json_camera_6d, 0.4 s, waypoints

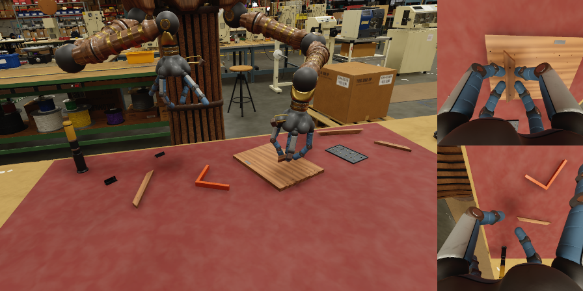R -165 -173 1056, 5 89 45, -58 39 -71, 39, tips 0 -29 178, 146 0 157, 0 29 178, -146 0 158. L 264 33 1010, -8 89 44, -97 -17 17, 31, tips 0 25 178, 26 -1 178, 1 -26 178, -26 1 178. Base. Camera 589, -5 -89 -44
{"right": {"position": [-0.165, -0.173, 1.056], "rotation": [0.811, 0.224, -0.541, -0.583, 0.388, -0.714], "gripper": 0.039, "thumb": [0.000, -0.029, 0.178], "index": [0.146, 0.000, 0.157], "middle": [0.000, 0.029, 0.178], "ring": [-0.146, 0.000, 0.158]}, "left": {"position": [0.264, 0.033, 1.010], "rotation": [-0.230, 0.413, -0.881, -0.970, -0.174, 0.171], "gripper": 0.031, "thumb": [0.000, 0.025, 0.178], "index": [0.026, -0.001, 0.178], "middle": [0.001, -0.026, 0.178], "ring": [-0.026, 0.001, 0.178]}, "base": [0.000, 0.000, 0.000]}

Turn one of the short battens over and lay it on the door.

{"right": {"position": [-0.166, -0.172, 1.057], "rotation": [0.812, 0.222, -0.540, -0.581, 0.394, -0.712], "gripper": 0.039, "thumb": [0.000, -0.029, 0.178], "index": [0.146, 0.000, 0.157], "middle": [0.000, 0.029, 0.178], "ring": [-0.146, 0.000, 0.157]}, "left": {"position": [0.286, 0.072, 1.016], "rotation": [-0.270, 0.451, -0.851, -0.962, -0.081, 0.262], "gripper": 0.016, "thumb": [0.001, 0.020, 0.176], "index": [0.018, 0.005, 0.174], "middle": [-0.004, -0.019, 0.175], "ring": [-0.019, -0.005, 0.175]}, "base": [0.000, 0.000, 0.000]}
